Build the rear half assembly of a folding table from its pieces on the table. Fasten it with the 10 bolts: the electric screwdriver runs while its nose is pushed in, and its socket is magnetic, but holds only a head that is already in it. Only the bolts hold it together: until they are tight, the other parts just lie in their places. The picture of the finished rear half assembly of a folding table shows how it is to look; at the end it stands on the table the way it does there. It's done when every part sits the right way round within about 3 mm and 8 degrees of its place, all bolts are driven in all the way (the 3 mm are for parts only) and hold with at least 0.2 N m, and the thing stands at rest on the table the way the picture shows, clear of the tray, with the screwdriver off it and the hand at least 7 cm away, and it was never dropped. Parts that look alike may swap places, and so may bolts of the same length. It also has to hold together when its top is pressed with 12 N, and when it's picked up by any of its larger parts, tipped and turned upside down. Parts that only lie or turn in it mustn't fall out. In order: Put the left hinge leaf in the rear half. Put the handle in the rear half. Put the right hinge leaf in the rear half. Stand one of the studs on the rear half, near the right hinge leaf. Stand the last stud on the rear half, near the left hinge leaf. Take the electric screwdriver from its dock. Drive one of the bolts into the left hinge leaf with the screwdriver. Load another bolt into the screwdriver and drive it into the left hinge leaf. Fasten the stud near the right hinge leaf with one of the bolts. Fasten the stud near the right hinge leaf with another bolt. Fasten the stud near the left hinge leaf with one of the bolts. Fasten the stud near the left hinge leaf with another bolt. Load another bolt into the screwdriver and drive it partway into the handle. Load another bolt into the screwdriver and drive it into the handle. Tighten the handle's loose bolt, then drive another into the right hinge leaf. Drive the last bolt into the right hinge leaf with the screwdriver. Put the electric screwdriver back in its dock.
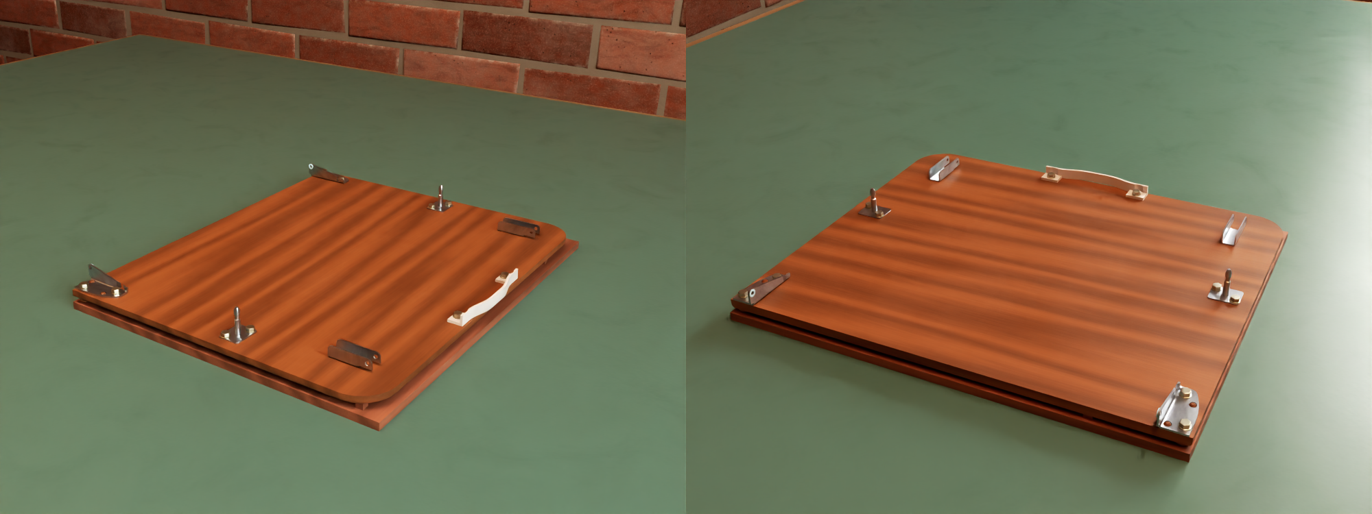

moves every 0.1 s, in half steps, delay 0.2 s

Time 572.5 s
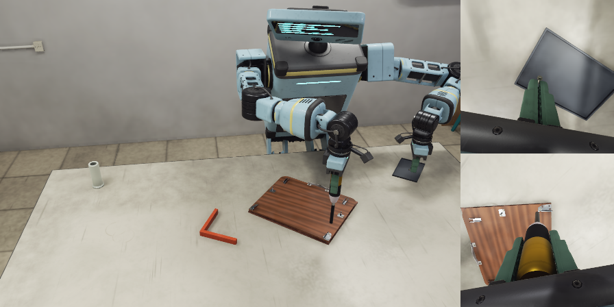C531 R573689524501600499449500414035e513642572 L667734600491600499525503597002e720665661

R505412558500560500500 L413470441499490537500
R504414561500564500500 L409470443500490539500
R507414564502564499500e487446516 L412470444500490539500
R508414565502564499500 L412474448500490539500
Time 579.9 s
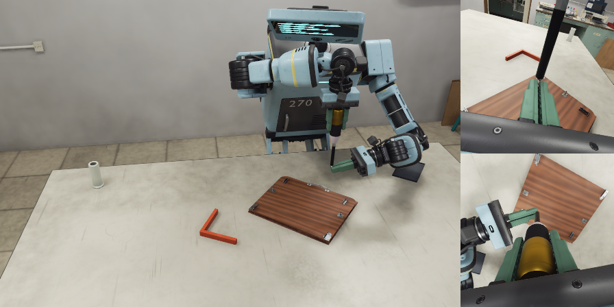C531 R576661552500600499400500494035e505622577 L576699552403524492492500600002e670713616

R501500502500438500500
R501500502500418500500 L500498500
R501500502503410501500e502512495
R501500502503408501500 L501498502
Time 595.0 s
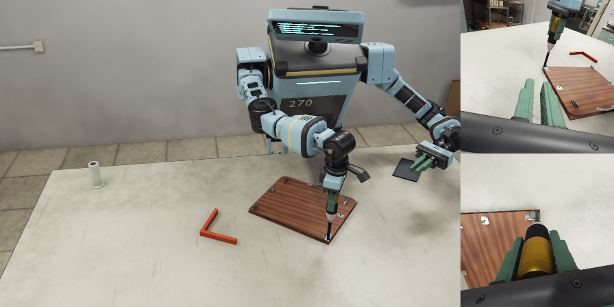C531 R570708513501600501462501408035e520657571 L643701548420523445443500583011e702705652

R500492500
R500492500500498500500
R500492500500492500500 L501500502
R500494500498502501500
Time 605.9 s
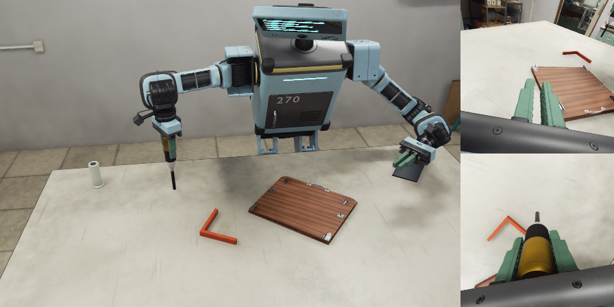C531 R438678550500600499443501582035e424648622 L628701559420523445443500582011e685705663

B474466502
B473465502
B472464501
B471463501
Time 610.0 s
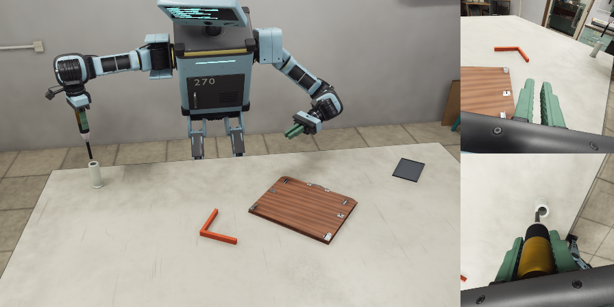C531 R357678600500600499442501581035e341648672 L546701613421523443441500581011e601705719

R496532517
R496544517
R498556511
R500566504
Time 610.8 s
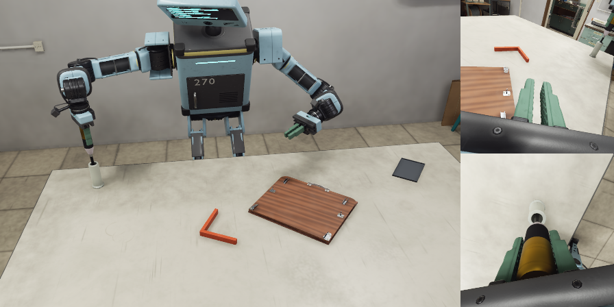C531 R356699604500600500442501581035e337654678 L546701613421523443441500581011e601705719

R498524501
R500520500
R501516502
hold
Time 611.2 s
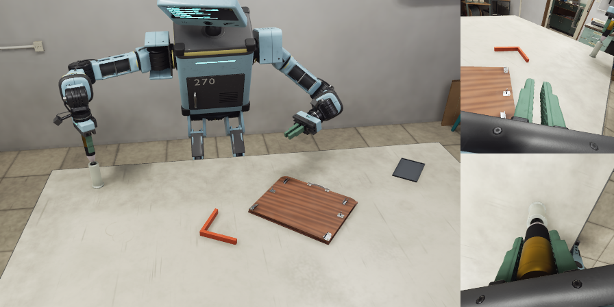C531 R356706604500600500442501581035e337656679 L546701613421523443441500581011e601705719

hold
hold
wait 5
R500498500
R499502498
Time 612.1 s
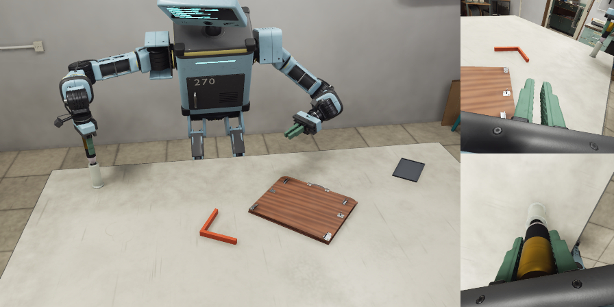C531 R356707604500600499442501581035e337656679 L546701613421523443441500581011e601705719

R499504498
R499506498
R500506500
R500506500
R500506500
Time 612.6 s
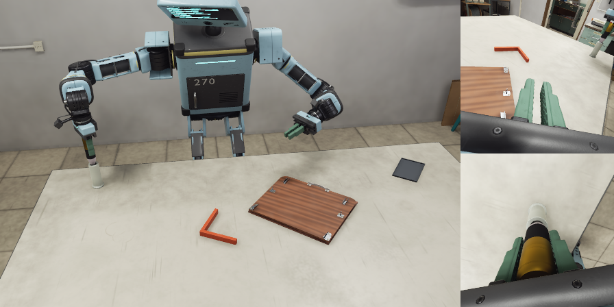C531 R356709603500600500442501581035e337657679 L546701613421523443441500581011e601705719

R500506500
R500504500
R498504501
R498506501
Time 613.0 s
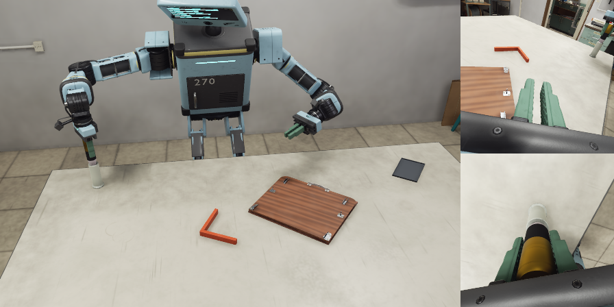C531 R356710603501600499442501581035e337657679 L546701613421523443441500581011e601705719

R500498500
R497496499
hold
hold
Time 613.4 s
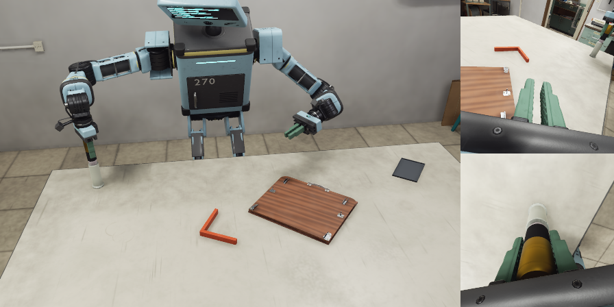C531 R356710604501600500442501581035e337657679 L546701613421523443441500581011e601705719

hold
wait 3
R498500501499500503525
hold
R498500501500500500500
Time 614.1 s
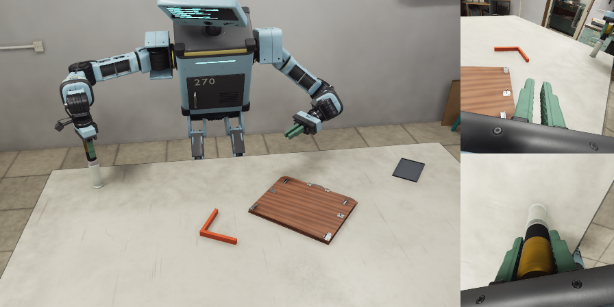C531 R356710604500600499442501581044e337657679 L546701613421523443441500581011e601705719

R500500500
hold
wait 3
R500494500
R502482499
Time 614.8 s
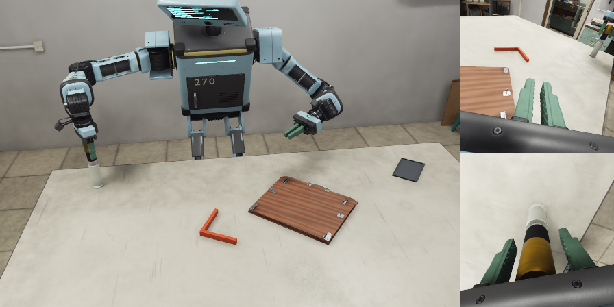C531 R356710604500600499442501581060e337657679 L546701613421523443441500581011e601705719

R504464499
R504442499
R502428499
R497426499
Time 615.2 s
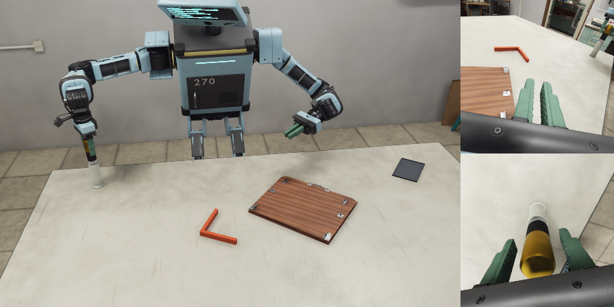C531 R356703603500600499442501581060e337656678 L546701613421523443441500581011e601705719

R496436500
R496452501
R500468500
hold
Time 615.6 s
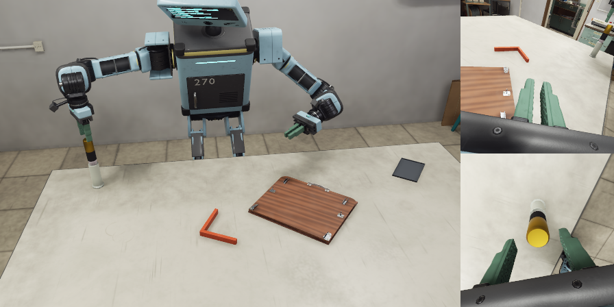C531 R356689603501600499441501581060e338653677 L546701613421523443441500581011e601705719

hold
hold
hold
R500500500
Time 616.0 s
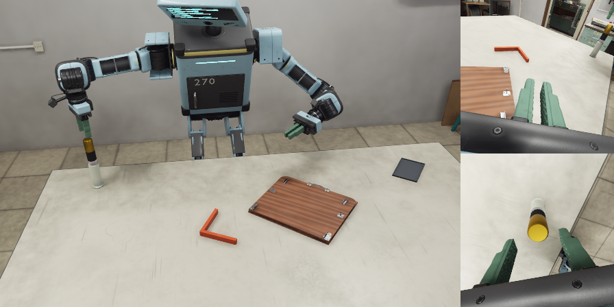C531 R356687603500600499442501581060e338652676 L546701613421523443441500581011e601705719

hold
hold
hold
hold
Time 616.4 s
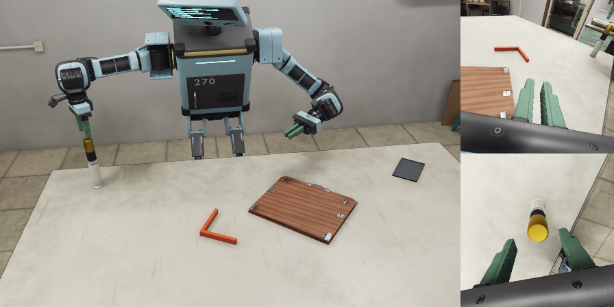C531 R356687603500600499442501581060e338652676 L546701613421523443441500581011e601705719

hold
hold
hold
hold
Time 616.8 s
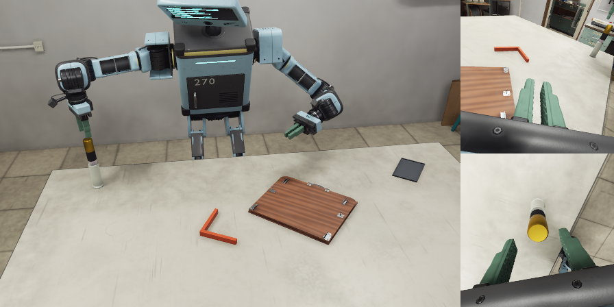C531 R356687603500600499442501581060e338652676 L546701613421523443441500581011e601705719

done
